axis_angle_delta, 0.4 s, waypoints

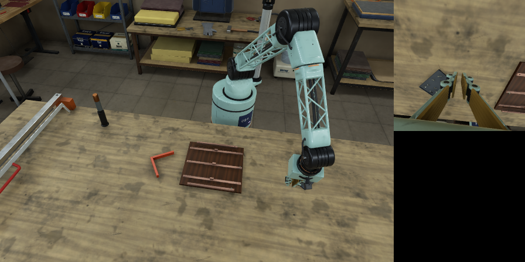R 694 -260 81, -23 22 -95, -73 -68 2, 14. Base. Camera 1007 -1036 1120, -58 42 -70, 59 81 0

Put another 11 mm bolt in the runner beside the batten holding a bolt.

position: 0.0 0.0 0.0; rotation: 0.83 -0.56 -0.03 0.6
base: 4.0 3.8 3.1
